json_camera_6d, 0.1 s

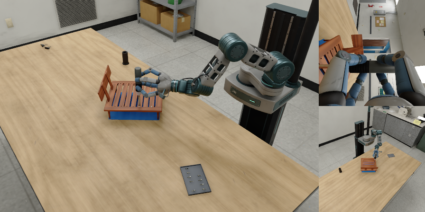R -95 -119 1397, -97 -14 19, 16 -98 11, 42, tips 0 -31 156, 30 0 156, 0 30 157, -30 0 156. Base. Camera 1746, 0 -79 -61
{"arm": {"position": [-0.095, -0.119, 1.397], "rotation": [-0.168, -0.140, -0.976, 0.164, -0.980, 0.112], "gripper": 0.042, "thumb": [0.000, -0.031, 0.156], "index": [0.030, 0.000, 0.156], "middle": [0.000, 0.030, 0.157], "ring": [-0.030, 0.000, 0.156]}, "base": [0.000, 0.000, 0.000]}

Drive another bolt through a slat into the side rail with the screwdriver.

{"arm": {"position": [-0.095, -0.126, 1.393], "rotation": [-0.169, -0.141, -0.975, 0.163, -0.980, 0.114], "gripper": 0.027, "thumb": [0.001, -0.012, 0.148], "index": [-0.011, 0.009, 0.131], "middle": [0.010, -0.012, 0.129], "ring": [-0.001, 0.010, 0.141]}, "base": [0.000, 0.000, 0.000]}
